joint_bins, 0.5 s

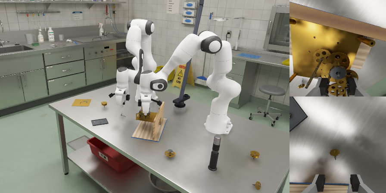R joints -4 0 22 163 1 17 76, 404 -253 100, 0 0 -100, -86 -50 0, 44. L joints 18 13 25 135 -9 33 1, 431 8 143, -1 0 -100, 75 66 -1, 35. Camera 1508 967 858, -68 -62 -39, -68 73 3

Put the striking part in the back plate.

128 128 128 128 128 128 128 142 128 130 127 128 126 126 129 0
